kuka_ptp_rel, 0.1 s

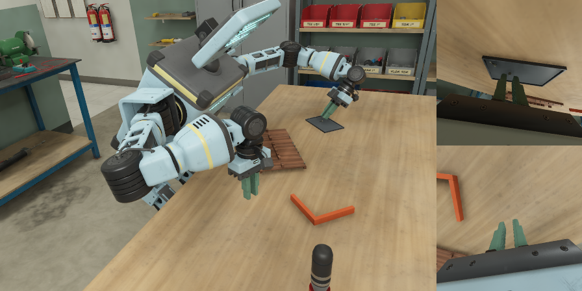R joints 130 70 -81 123 -81 100 79, 429 -330 107, 0 0 -100, -42 -91 0, 17. L joints 136 58 -115 72 129 -102 49, 484 409 32, -49 -37 -79, 60 -80 0, 13. Torso joints 265. Base. Camera 734 -1055 674, -42 78 -47, 90 44 -7

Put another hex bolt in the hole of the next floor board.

L: PTP_REL {A1 -0.13, A2 0.55, A3 0.02, A4 1.20, A5 -0.10, A6 0.73, A7 0.70}
